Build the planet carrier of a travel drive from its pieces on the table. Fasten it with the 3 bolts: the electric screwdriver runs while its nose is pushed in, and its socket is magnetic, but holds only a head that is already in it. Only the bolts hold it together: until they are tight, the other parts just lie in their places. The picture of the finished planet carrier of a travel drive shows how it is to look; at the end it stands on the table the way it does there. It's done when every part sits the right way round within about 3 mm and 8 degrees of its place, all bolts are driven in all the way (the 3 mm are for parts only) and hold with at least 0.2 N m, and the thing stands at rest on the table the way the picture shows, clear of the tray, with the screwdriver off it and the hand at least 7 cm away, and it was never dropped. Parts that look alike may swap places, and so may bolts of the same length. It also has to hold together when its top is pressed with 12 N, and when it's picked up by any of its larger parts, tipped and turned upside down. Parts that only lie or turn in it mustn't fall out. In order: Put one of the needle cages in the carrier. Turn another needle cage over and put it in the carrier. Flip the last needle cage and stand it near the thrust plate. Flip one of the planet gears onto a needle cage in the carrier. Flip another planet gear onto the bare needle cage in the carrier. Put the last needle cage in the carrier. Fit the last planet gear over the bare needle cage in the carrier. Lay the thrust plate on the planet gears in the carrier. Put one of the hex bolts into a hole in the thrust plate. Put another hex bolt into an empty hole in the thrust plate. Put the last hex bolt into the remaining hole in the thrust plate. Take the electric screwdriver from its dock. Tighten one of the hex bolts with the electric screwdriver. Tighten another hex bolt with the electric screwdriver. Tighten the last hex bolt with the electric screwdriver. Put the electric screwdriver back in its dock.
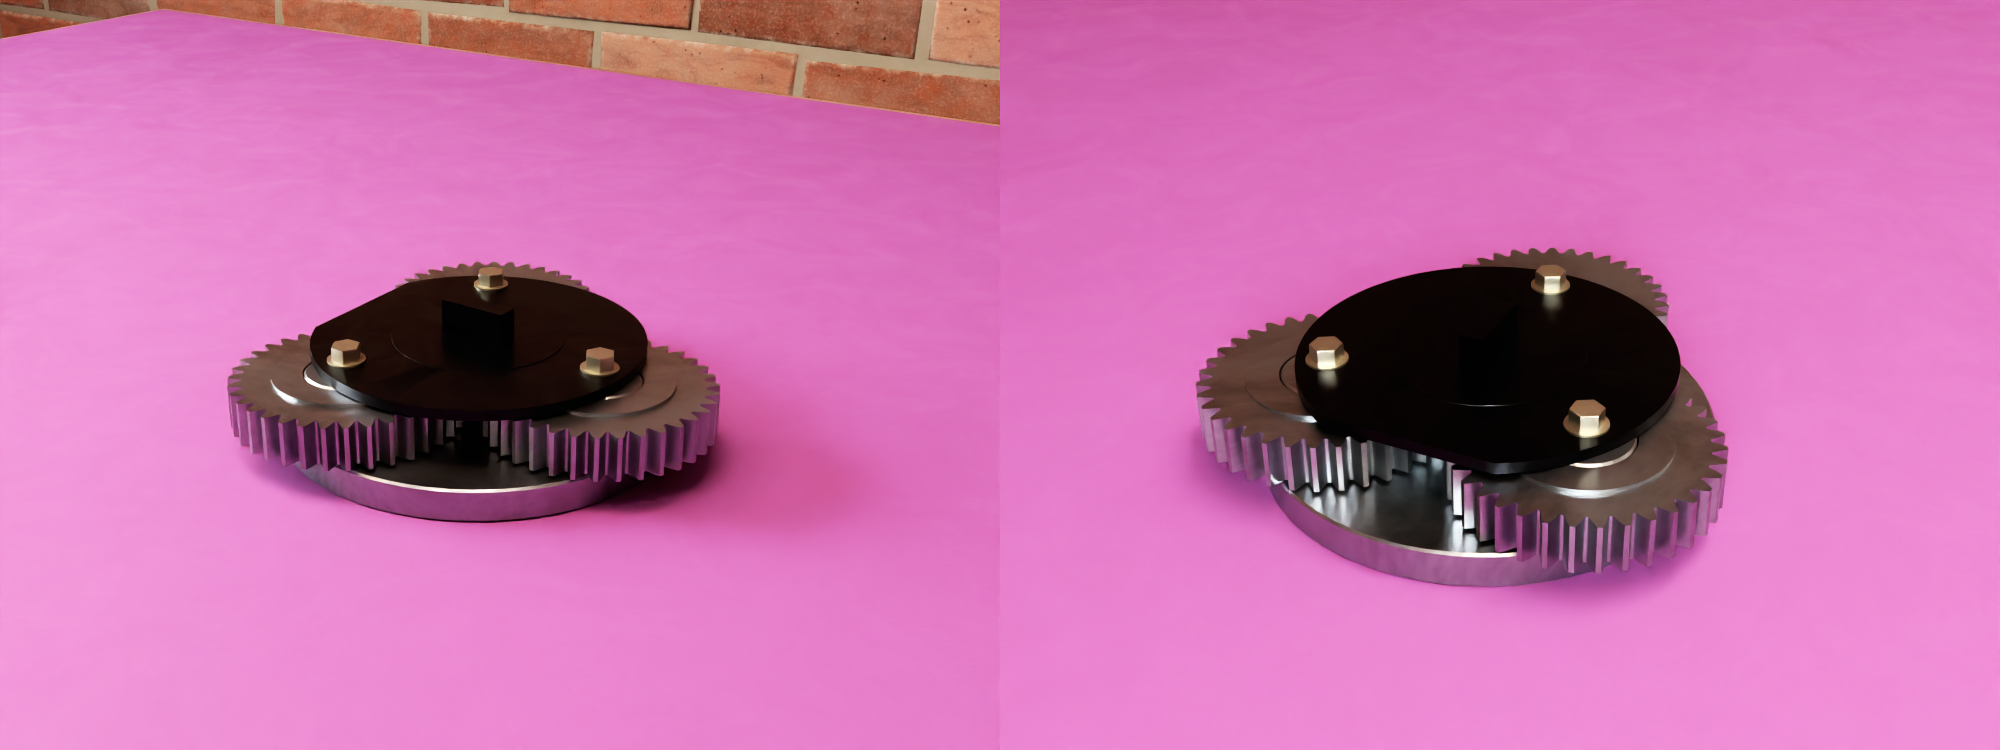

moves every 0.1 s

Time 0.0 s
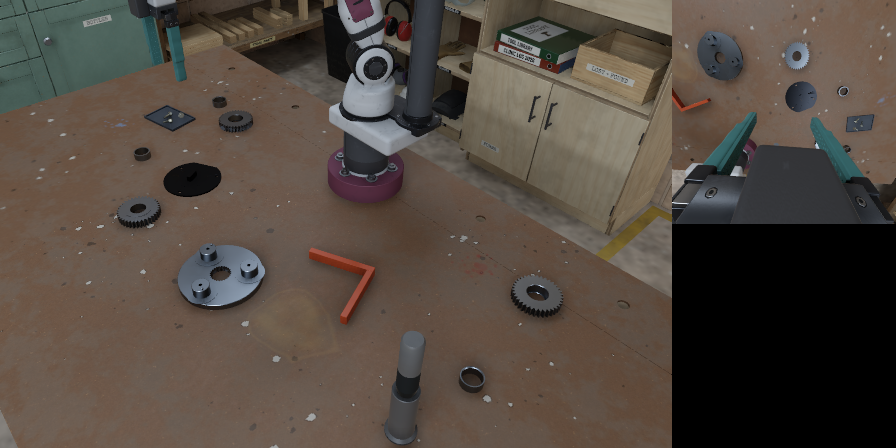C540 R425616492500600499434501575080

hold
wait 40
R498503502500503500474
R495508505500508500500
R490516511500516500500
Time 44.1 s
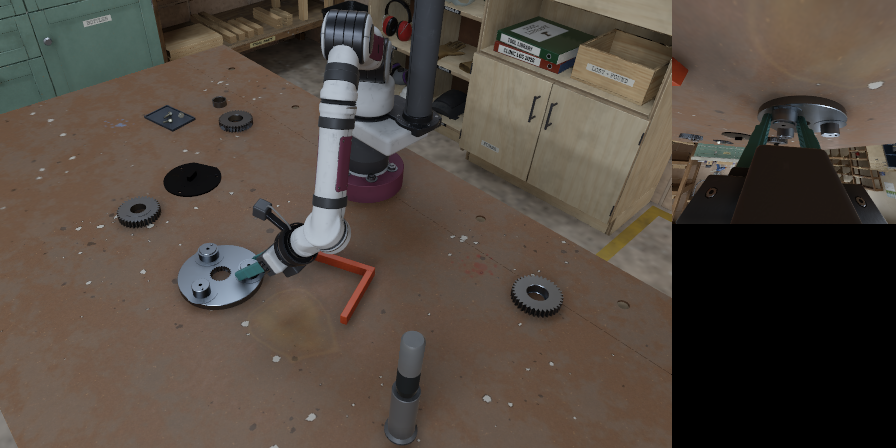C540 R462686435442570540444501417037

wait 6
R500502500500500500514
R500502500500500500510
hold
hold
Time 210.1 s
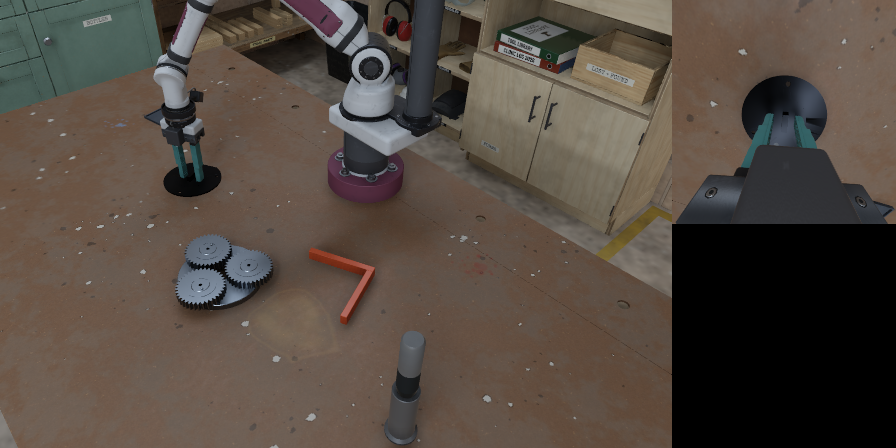C540 R421689511500600500406500535030

hold
hold
hold
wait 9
R500498500
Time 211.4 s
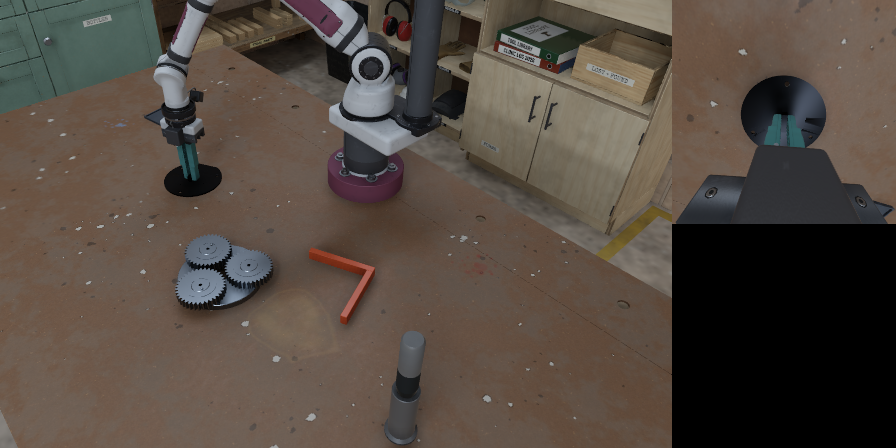C540 R421689511500600500406500535008

R500495500
R501488497500498500500
R503482492500494500500
R507480483500487500500
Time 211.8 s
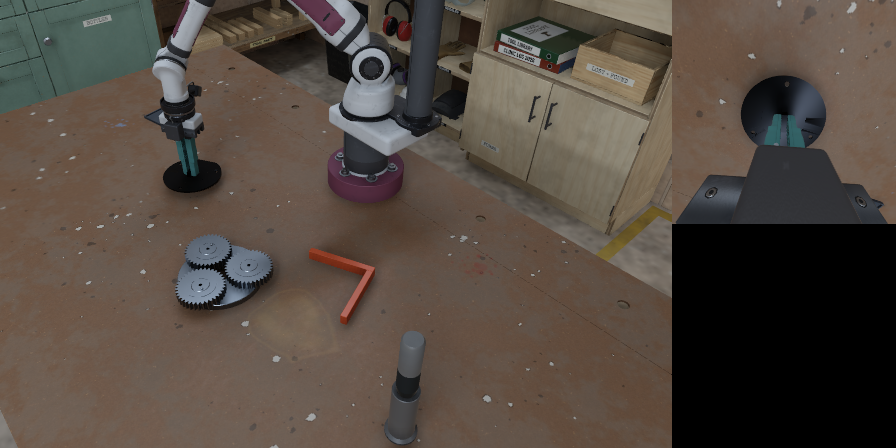C540 R421685510500600500405500531008

R511482474500480500500
R514487463500473499500
R517491455500468499500
R518494451500466500500
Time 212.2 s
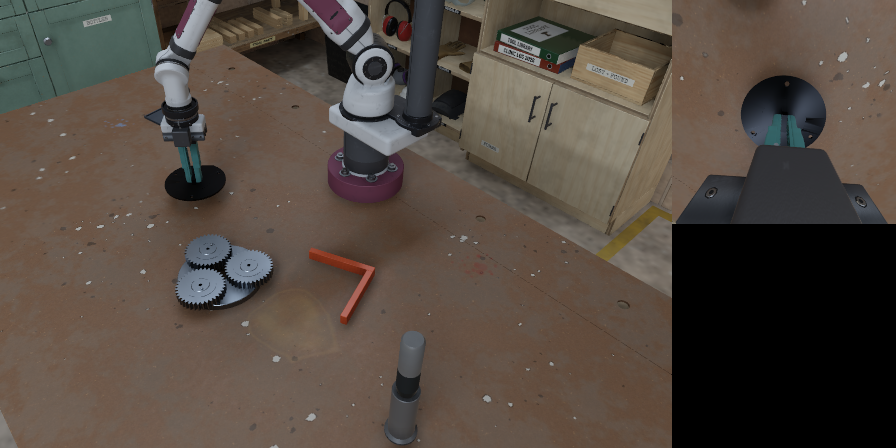C540 R428679493500600501401500490008

R519495450499465500500
R520494450499464499500
R521493451499464499500
R520494452499465499500
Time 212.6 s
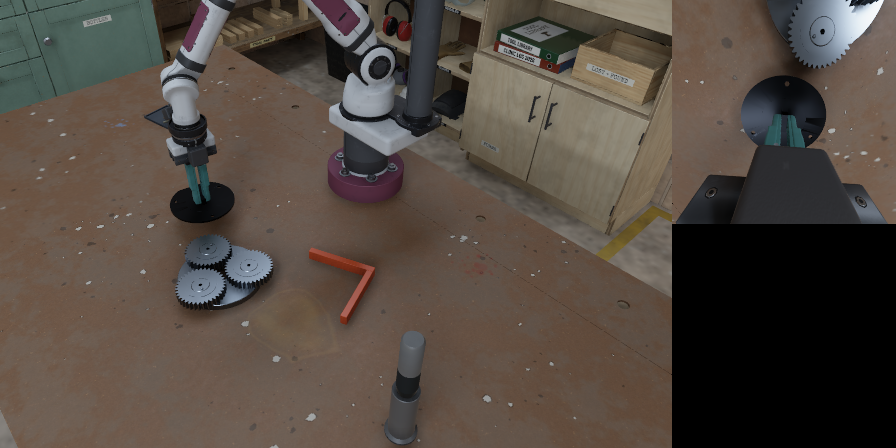C540 R435678475500600501415501448008

R518495452499465499500
R516495453499465499500
R516495452499464500500
R518495452499464500500
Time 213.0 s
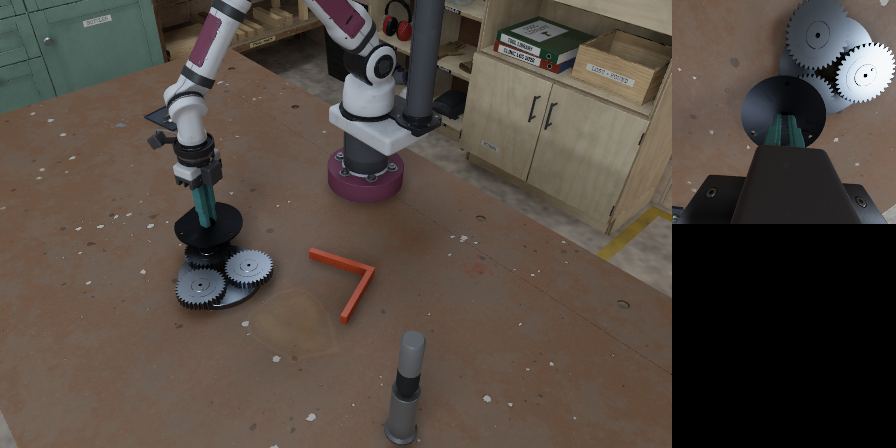C540 R443676454500600502456501410008

R518495452499465500500
R516497455499469499500
R513500461499474499500
R509503472499481500500
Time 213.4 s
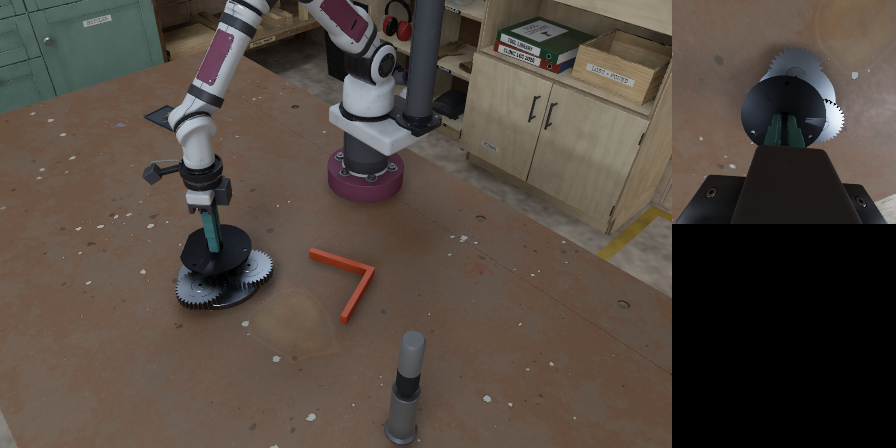C540 R449675437500600502496502400008

R505505483499488500500
R502504492
R501503497
hold
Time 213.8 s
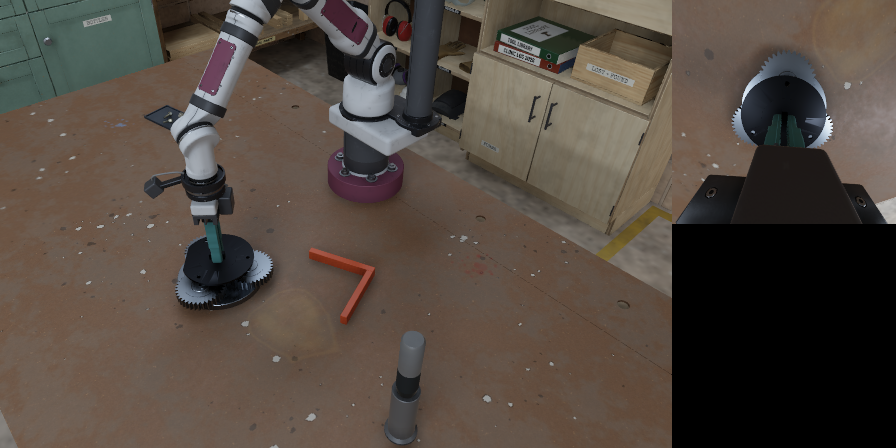C540 R449677434500600501503501400008

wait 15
R500499500
R500500500
R500502500
R501503500
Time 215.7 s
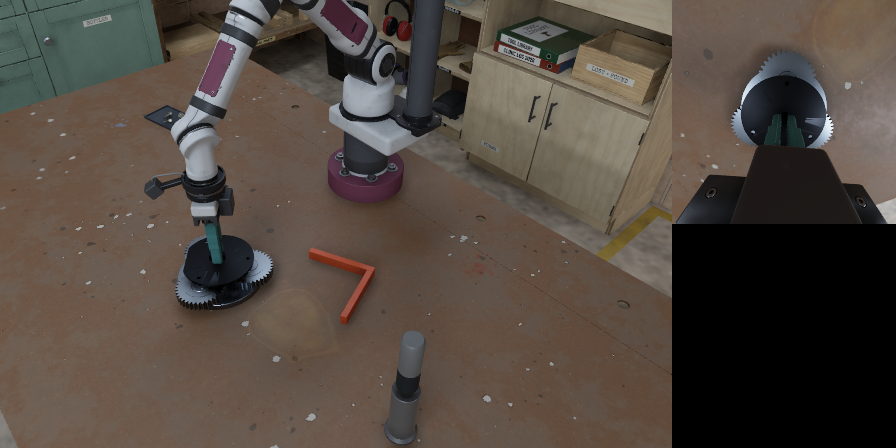C540 R449678434500600501503501400008

R501504500
R500503499
R499503499
R500503499
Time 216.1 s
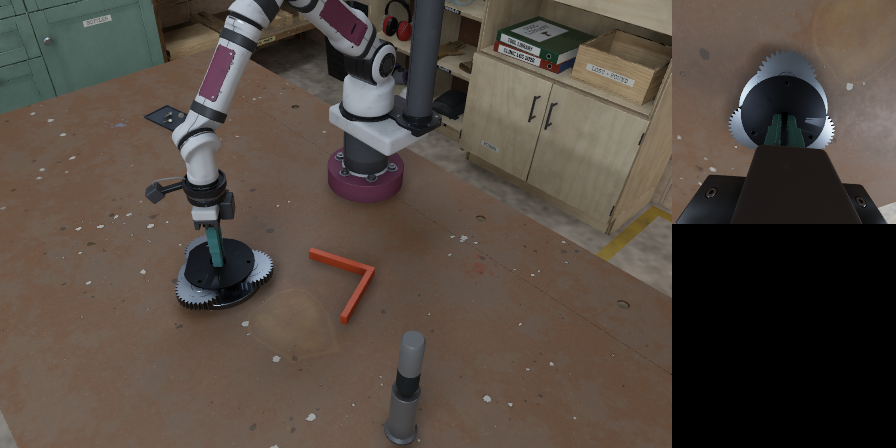C540 R450680434500600501503501400008

R500503500
R500502500
R500502500
hold
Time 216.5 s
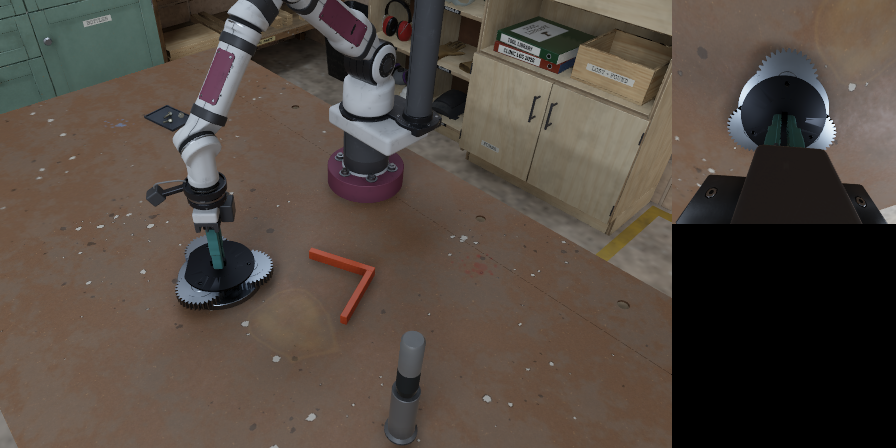C540 R449681434500600501503501400008

R500500500499500500500
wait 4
R500501500500500500514
hold
hold
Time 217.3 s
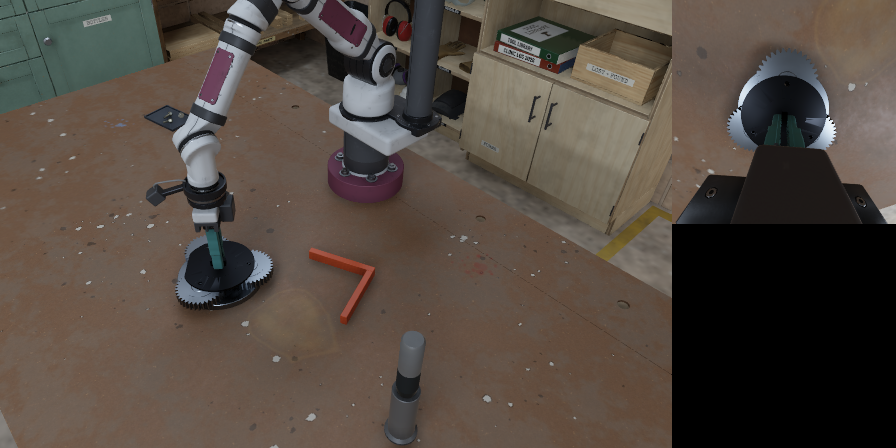C540 R449681434500600500503500400008

hold
hold
hold
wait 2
R500499500
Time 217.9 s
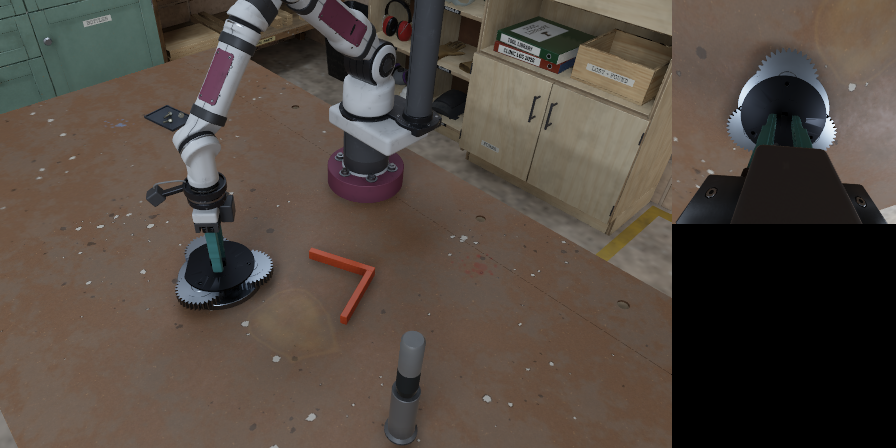C540 R449681434500600500503500400022

R501495499
R501489499
R501482500
R500479501
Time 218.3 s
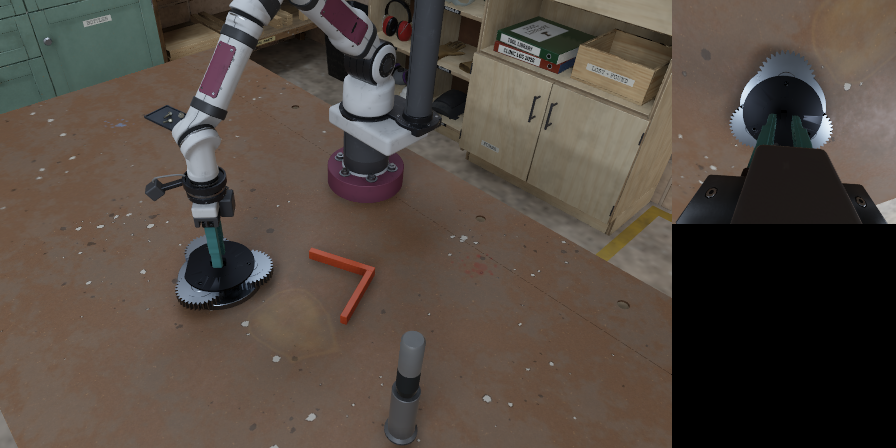C540 R450677434500600500503500400022

R499480501
R498486501
R499493501
hold
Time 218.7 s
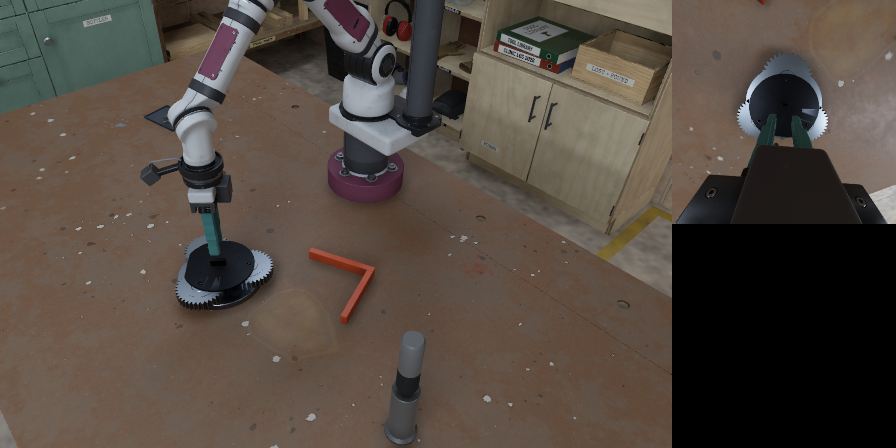C540 R449671434500600500503500400022

hold
hold
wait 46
R499500501500500500496
R497499506500502500500
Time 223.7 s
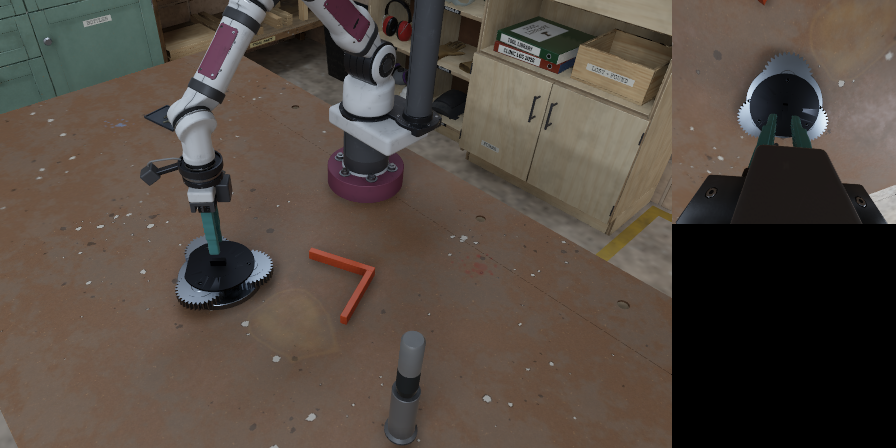C540 R449671435500600500503500400018

R494499514500505500500
R489499526500510500500
R485499536500514500500
R482499543501518500500
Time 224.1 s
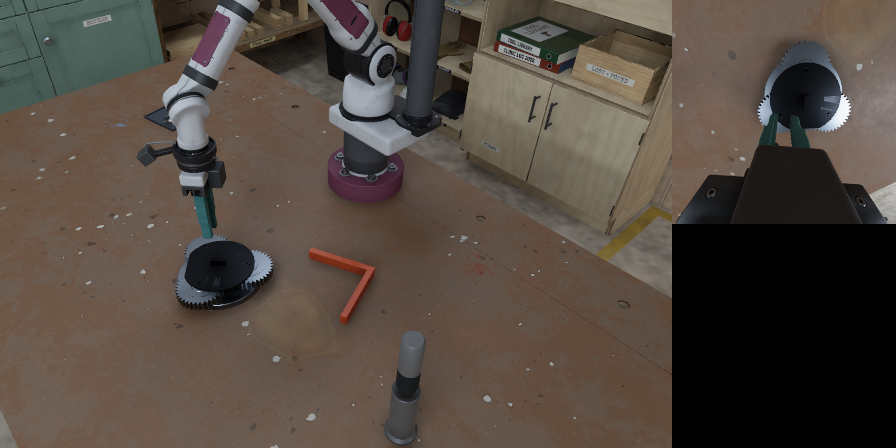C540 R444670446500600499488499401018

R481500547501519500500
R480500549501520500500
R479499550501520500500
R477499550501520500500
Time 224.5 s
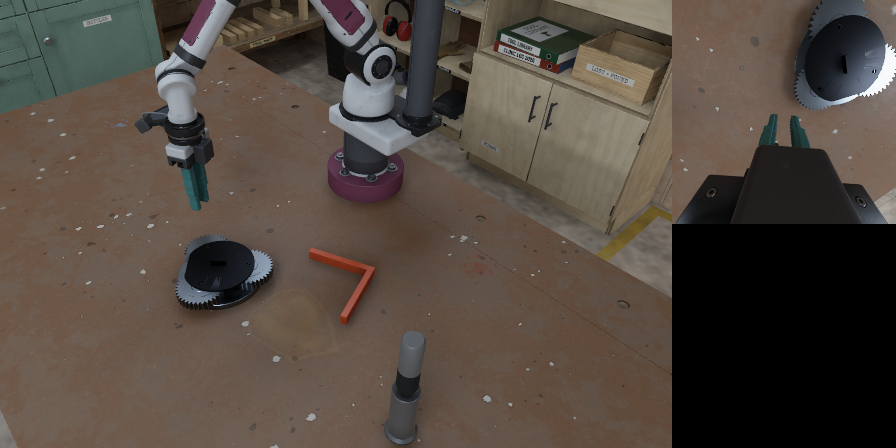C540 R436670466501600499461499408018

R477500550502520500500
R476501549502521500500
R476501548502521501500
R478501549501520501500
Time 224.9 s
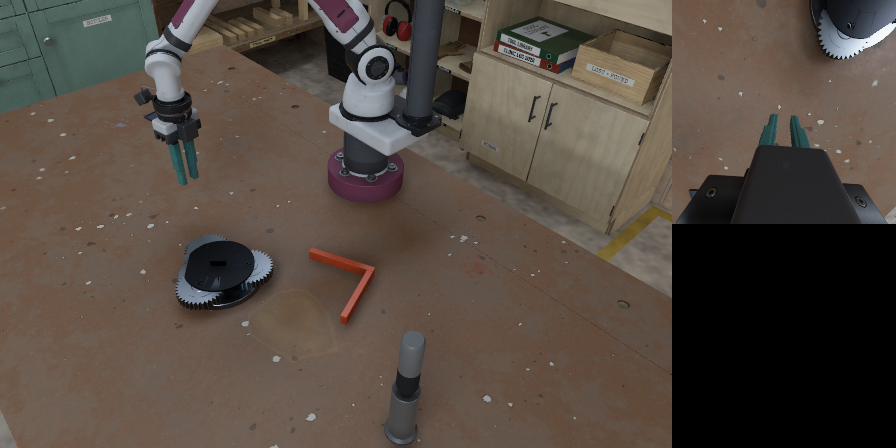C540 R428671483501600499438500421018

R479501550501520501500
R479500551501520500500
R478498551502520500500
R477499552502520500500
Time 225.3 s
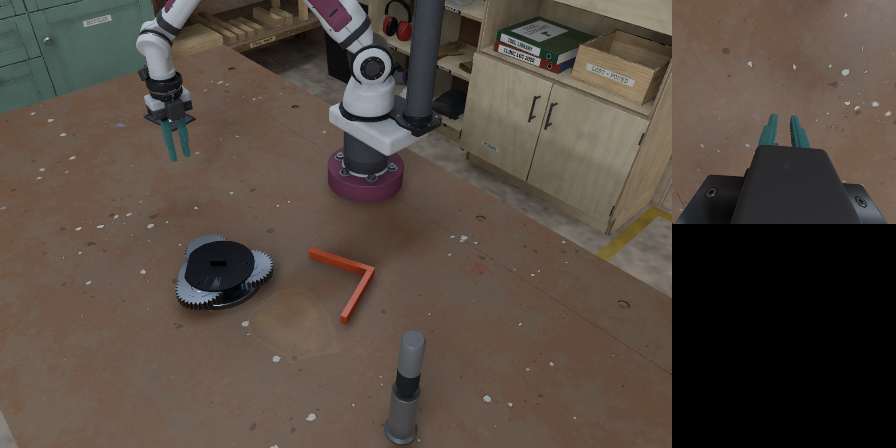C540 R419670503501600499419500441018

R478501553502520500500
R479500553501520501500
R480498553501520501500
R479498552501520500500
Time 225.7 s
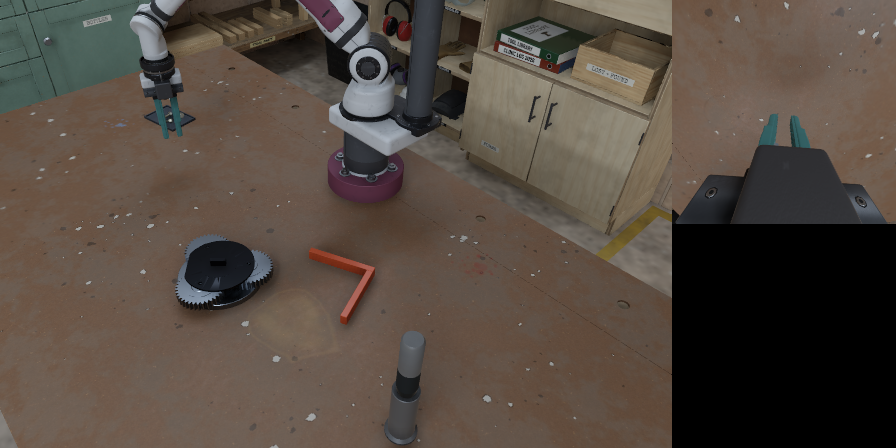C540 R410670527501600499405501470018

R479500552502520500500
R478501550502521501500
R478501549501520501500
R477500549501520500500
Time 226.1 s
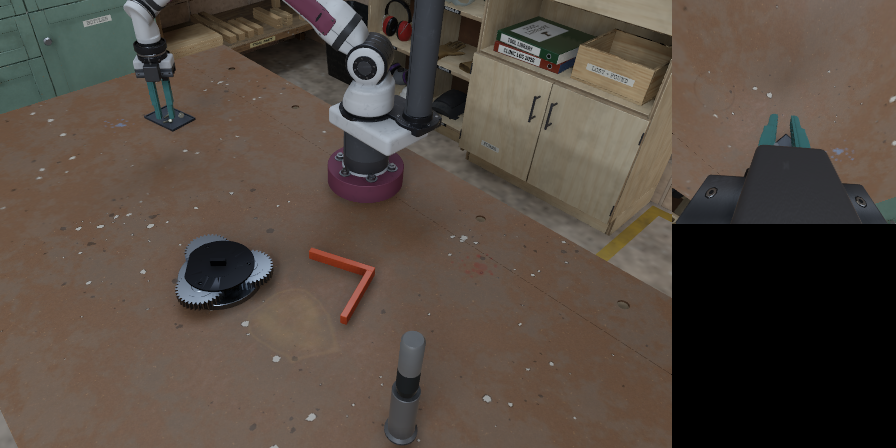C540 R401670548501600499400501498018

R477499550501520500500
R479500549501520501500
R481502547501519501500
R484504538501515501500
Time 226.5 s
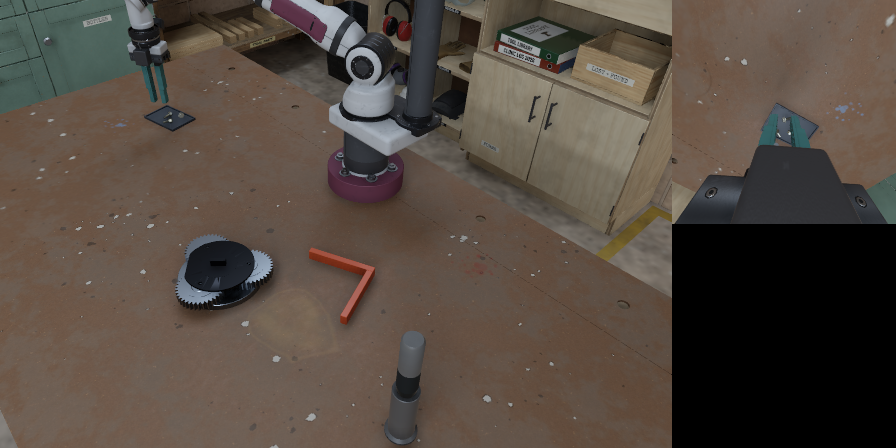C540 R393670567501600499403502524018

R487505527501511501500
R492505516501507501500
R495504508
hold
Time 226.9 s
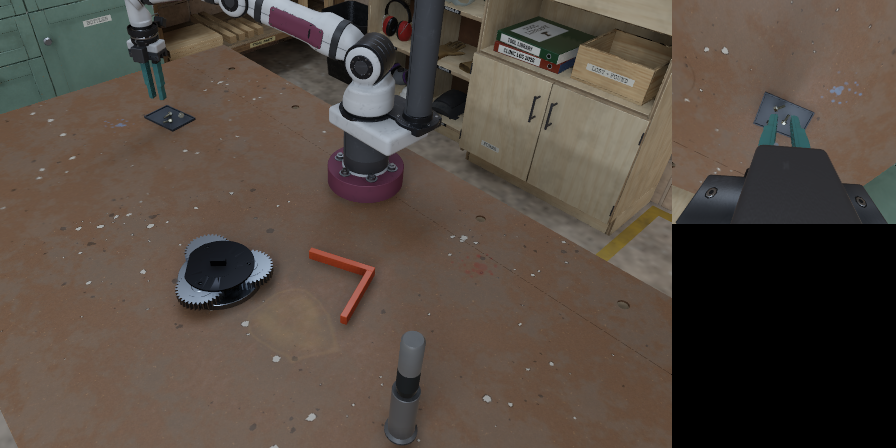C540 R390672573501600499405501532018

R499501501
hold
hold
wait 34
R500500500500503500500
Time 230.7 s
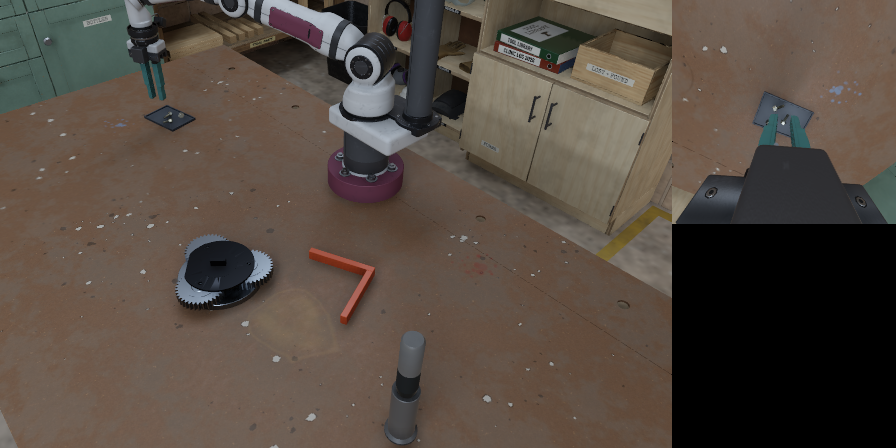C540 R390672573500600499405500532018

R501502500500507500500
R503503500500514500500
R505505501500523500500
R507506501500531500500
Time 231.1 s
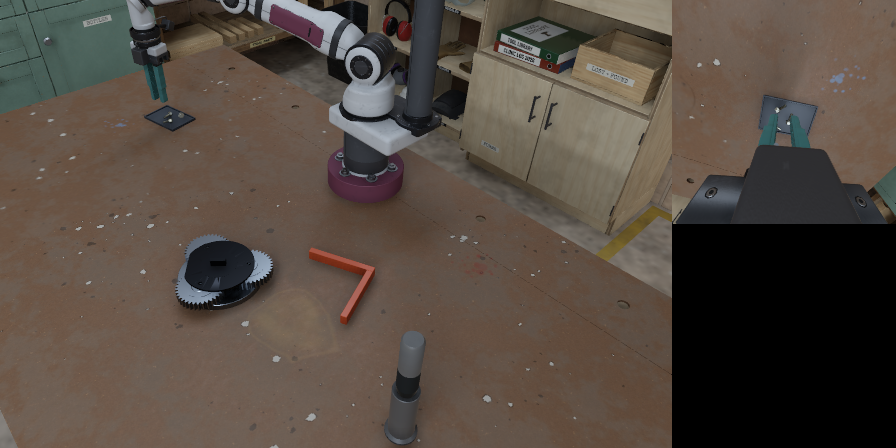C540 R391673573500600499413500550018

R508507500500537500500
R509508499500541499500
R509509500500542500500
R508510500500539500500
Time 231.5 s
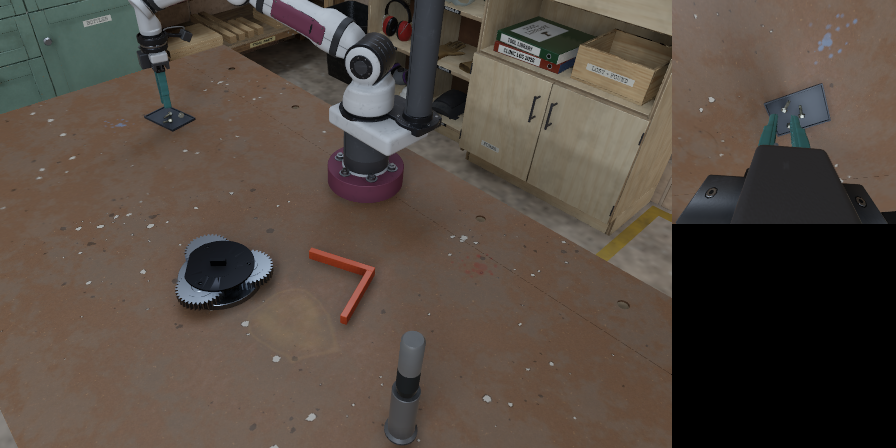C540 R394677573500600500453500588018

R507509500500534500500
R505509500500526500500
R504509501500518500500
R503508501500510499500
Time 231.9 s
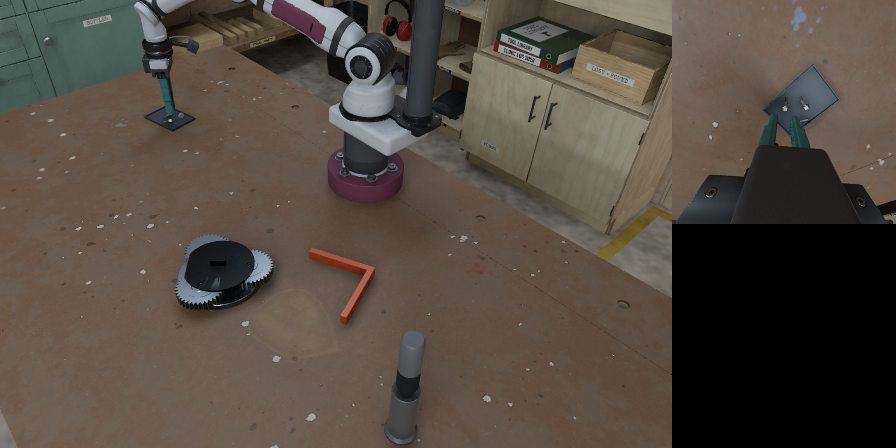C540 R396680573499600500490500600018

R501505500
R500503500
hold
hold
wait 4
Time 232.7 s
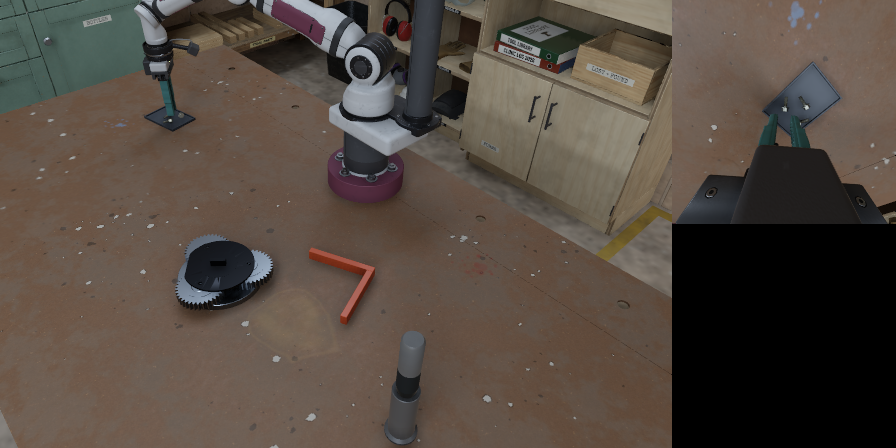C540 R397682574500600500494500600018

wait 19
R500500500500501501503
R500502500
R501504500500502500497
R501507500500502500500
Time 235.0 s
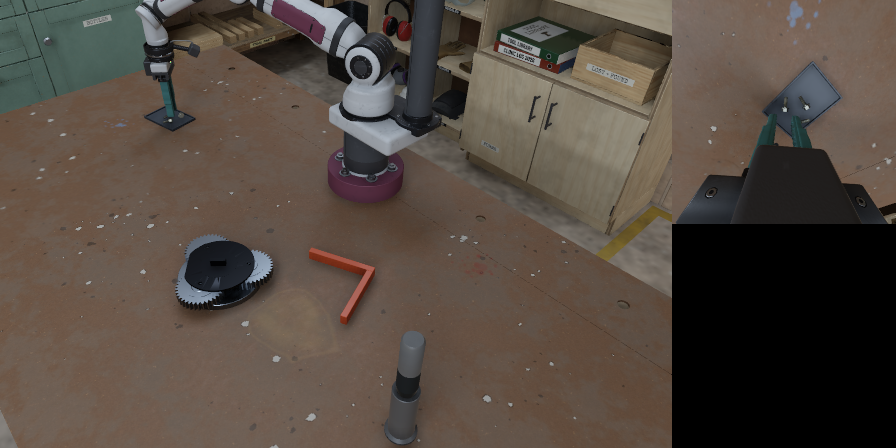C540 R397683574500600500495500600021

R500508500500503500500
R500508500499503500500
R500508500
R500507500500501500500
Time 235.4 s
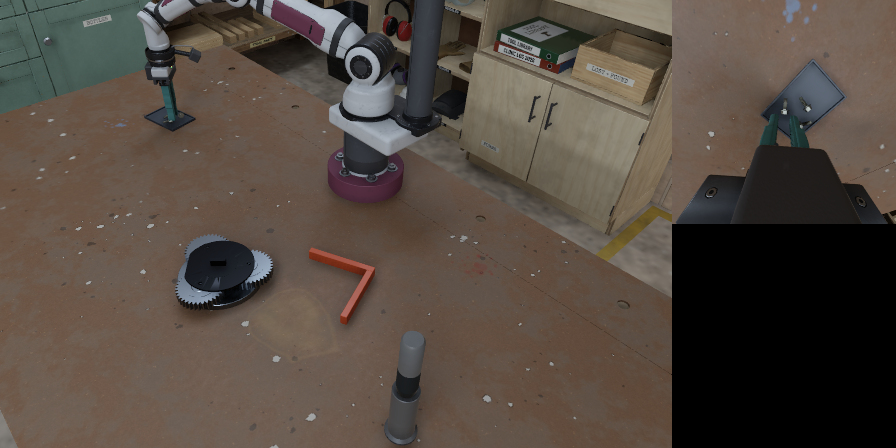C540 R397686574500600499499501600016

R499507499
R499506500
R499504500
R500502500
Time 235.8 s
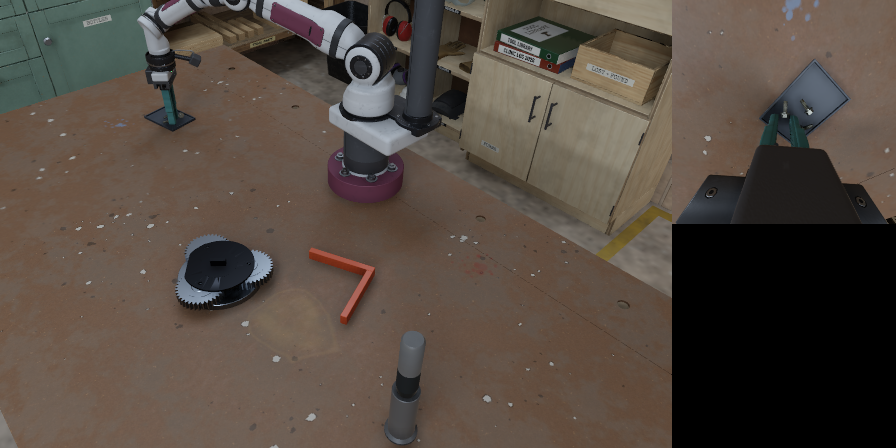C540 R397688574500600499499501600016

R500502500
R500501500
hold
R500500500500500500484
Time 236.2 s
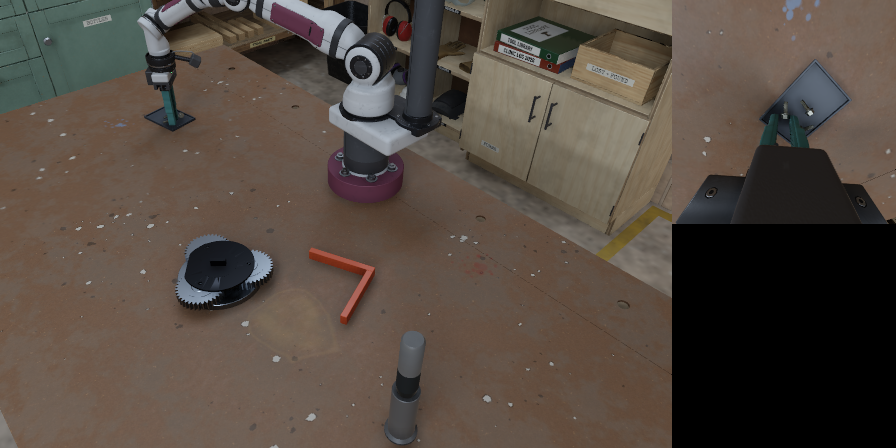C540 R397689574500600500499500600016

hold
hold
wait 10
R500499500
R500498500
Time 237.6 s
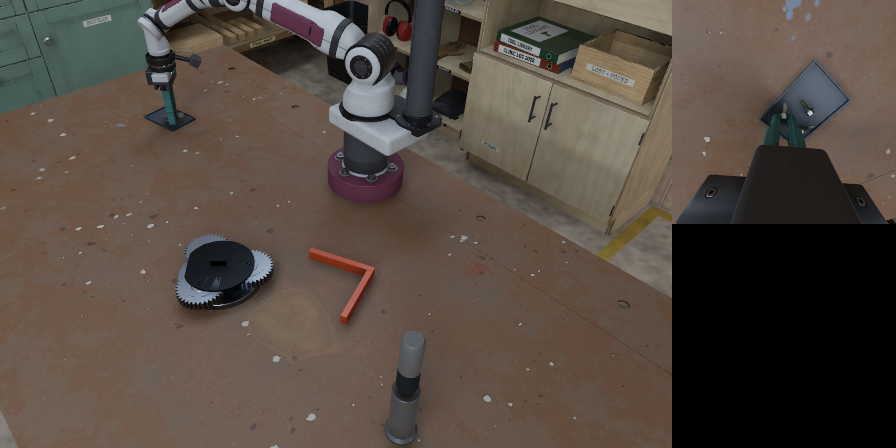C540 R397689574500600499499501600010

R501495499
R502488496499501499500
R503483491498502499500
R506482481495505497500
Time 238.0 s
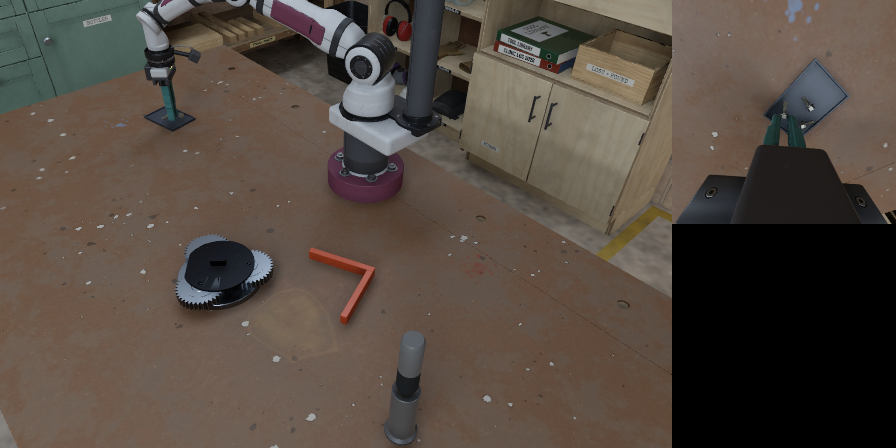C540 R397685572500600498500502600010

R510484469492508495500
R514489456489510493500
R517494447487512491500
R519495443486513490500
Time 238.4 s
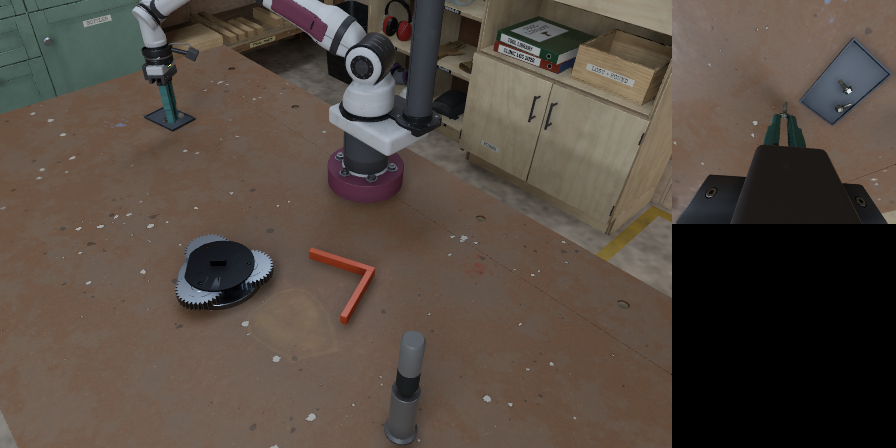C540 R402680556507599485515514598010

R520494442485513489500
R521493444486513488500
R521493445486513488500
R521494446487513487500
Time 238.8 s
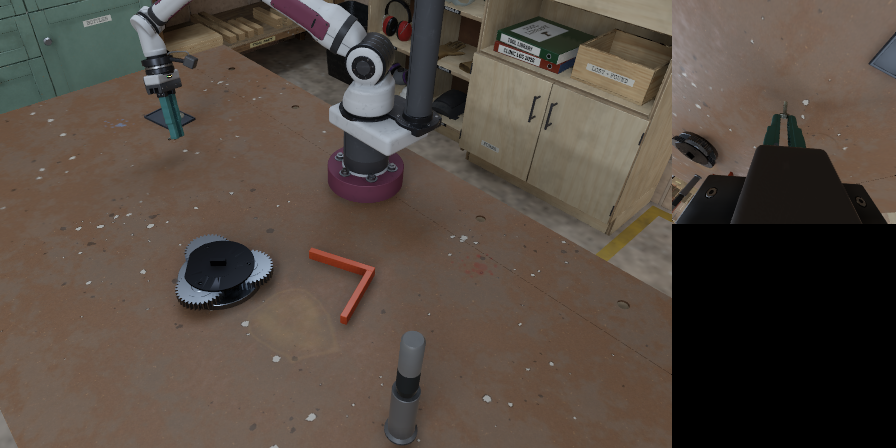C540 R409678536516593468533526591010

R520494447487512487500
R519494447487512486500
R519493446487511485500
R520494444488511485500
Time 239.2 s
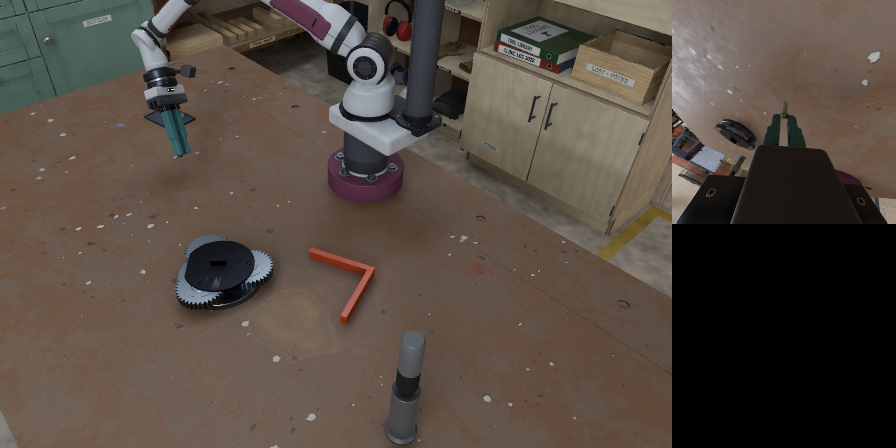C540 R417676514524583449553533578010

R520495444489511485500
R520494446489510484500
R520493447488509483500
R519493447489509483500
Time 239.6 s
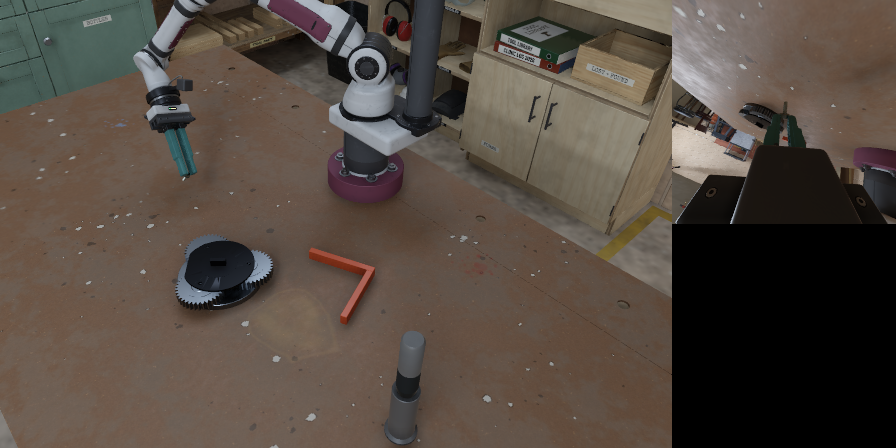C540 R426673489533565432572529563010

R519494446490509483500
R520495445490508482500
R520495444489507482500
R520495445490507482500
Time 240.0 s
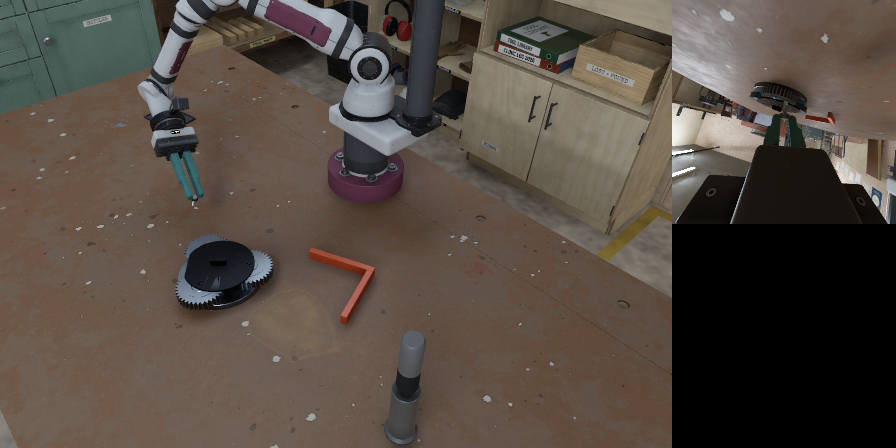C540 R434671467539546420584518552010

R518495448491506482500
R515498456492505484500
R512500465493504487500
R508503476495503491500
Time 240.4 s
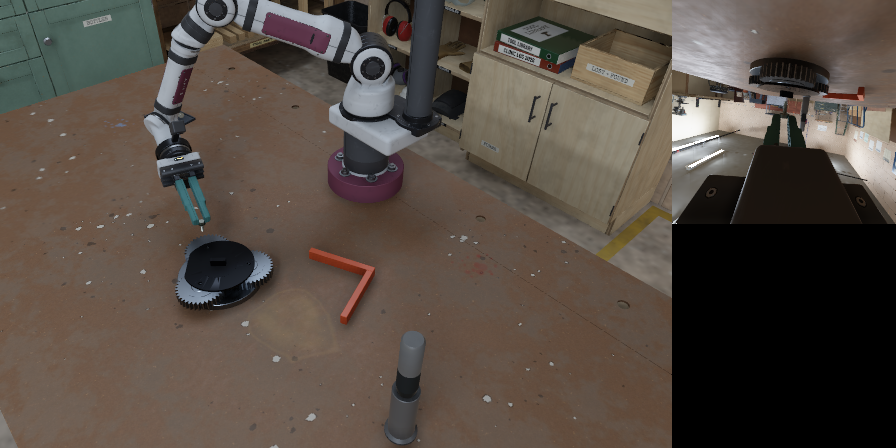C540 R440670449542528414589504545010

R505505486497502495500
R502505494
R500503498
hold
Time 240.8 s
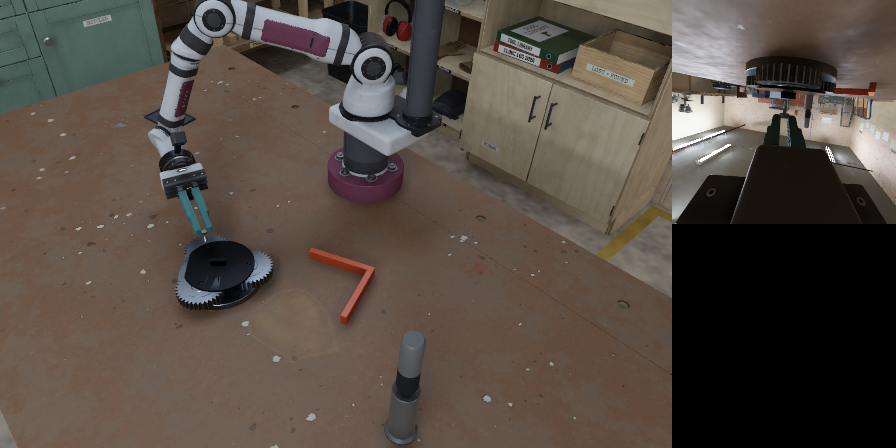C540 R441672445541524412590501543010

R500501500
hold
hold
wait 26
R500501500502500501500
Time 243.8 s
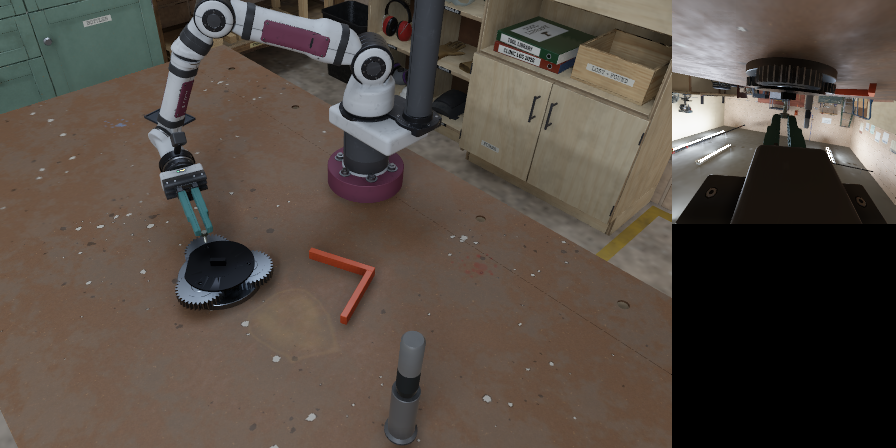C540 R441672445541524412590501543010

R500503500505500502500
R501504500508500503500
R501505499510500505500
R501505499511500506500
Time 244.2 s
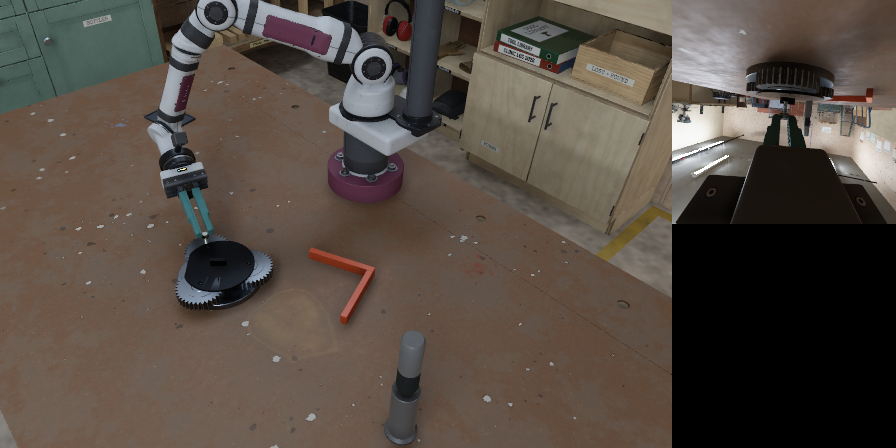C540 R441674445540535415590501543010

R501505498511500505500
R502505498509500504500
R501504499506500503500
R501503500
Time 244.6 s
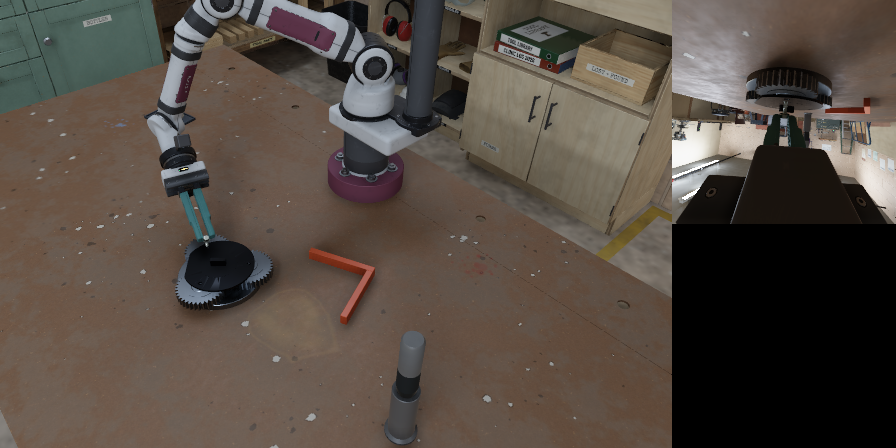C540 R442675444537547420590501543010

R501503500502499500500
hold
R501501500500500500500
R501501499
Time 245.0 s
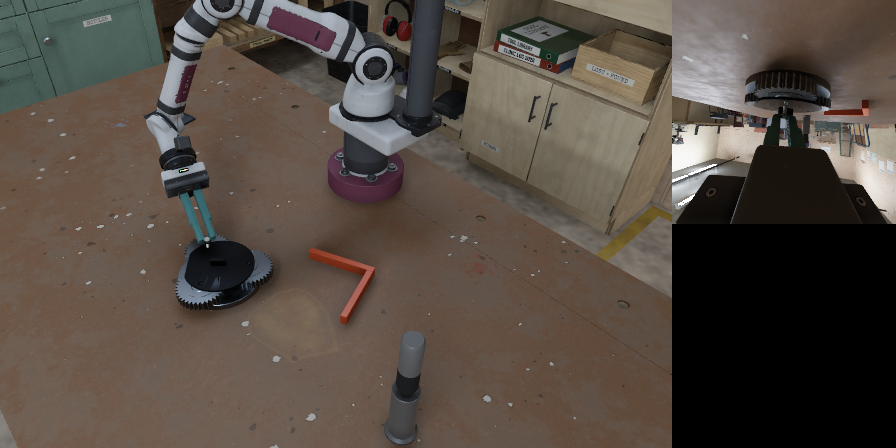C540 R442676444538549421590501543010

hold
R501501499
R501501499498500499500
R500500500495500497500
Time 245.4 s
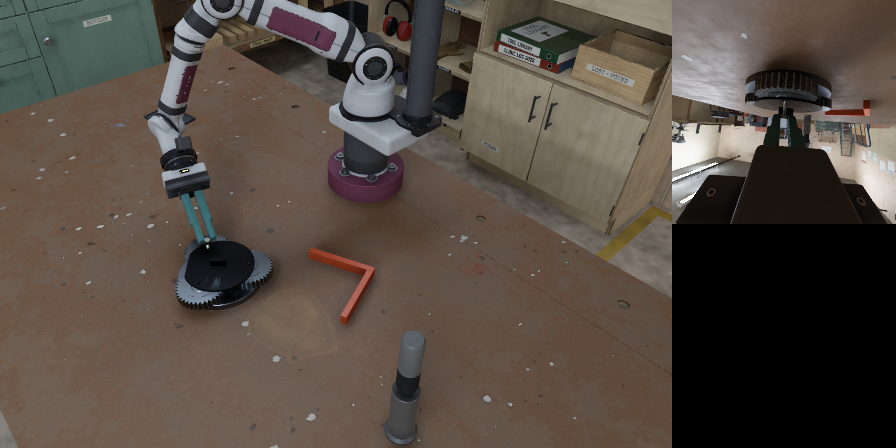C540 R442676444537548421590501543010

R499500501491500495500
R499500502489500495500
R499501502489500495500
R500501502490500495500
